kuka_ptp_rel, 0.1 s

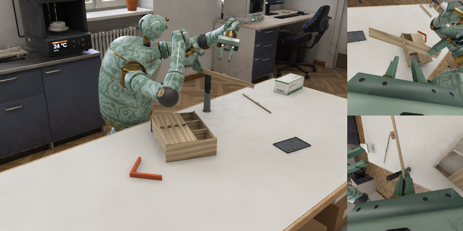R joints 100 48 -34 129 144 -126 -34, 452 -159 309, 39 46 -80, -23 -79 -57, 4. L joints 117 16 -68 72 149 -88 3, 569 -62 342, -10 -78 -61, -98 -1 18, 34. Torso joints 163. Base. Camera 630 -1870 834, -16 90 -41, 98 18 0

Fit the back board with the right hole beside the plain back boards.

R: PTP_REL {A1 0.53, A2 -1.88, A3 -0.17, A4 -0.61, A5 -0.40, A6 0.56, A7 -0.79}
R: GRIP(1.3)
L: PTP_REL {A1 -0.29, A2 -0.43, A3 -0.09, A4 -0.08, A5 -0.53, A6 0.46, A7 -0.14}
